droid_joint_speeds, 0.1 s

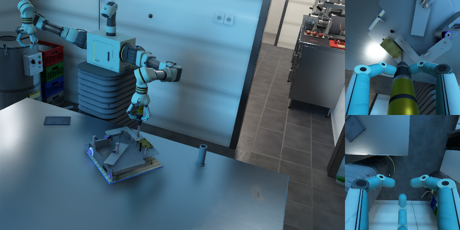R joints 123 68 -89 114 -126 150 -81, 354 -372 348, 0 1 -100, -34 -94 0, 36, tips 0 -26 133, 23 13 133, -22 13 133. L joints 95 73 -85 84 -133 125 -72, 448 535 205, 1 0 -100, 78 -62 1, 29, tips 0 21 131, 17 -13 131, -23 -10 131. Torso joints 309. Base. Camera 1734 1353 1025, -80 -39 -46, -49 86 11

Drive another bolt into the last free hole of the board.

[0.00, 0.00, 0.00, 0.00, 0.00, 0.00, 0.00, 0.75, 0.000, 0.000, 0.000, 0.000, 0.000, 0.000, 0.000, 0.000, 0.000, 0.00, 0.00, 0.00, 0.00, 0.00, 0.00, 0.00, 0.90, 0.000, 0.000, 0.000, 0.000, 0.000, 0.000, 0.000, 0.000, 0.000, 0.000, 0.000, 0.000, 0.00]
